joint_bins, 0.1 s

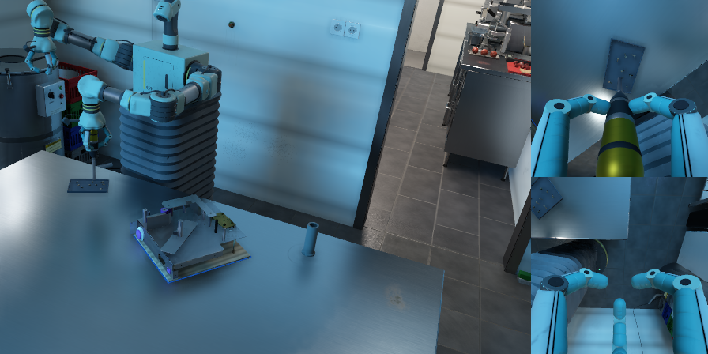R joints 119 70 -87 117 -125 146 -77, 356 -372 348, 0 0 -100, -34 -94 0, 36, tips 0 -26 133, 23 13 133, -22 13 133. L joints 89 14 -86 97 -128 114 -51, 470 1 169, -1 0 -100, -10 -100 0, 28, tips 0 23 132, 18 -11 132, -20 -9 132. Torso joints 333. Base. Camera 1734 1353 1025, -80 -39 -46, -49 86 11

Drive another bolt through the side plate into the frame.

128 128 128 128 128 128 128 65 128 128 128 128 128 128 128 128 128 128 128 128 128 128 128 128 24 128 128 128 127 127 128 128 128 128 128 128 128 128
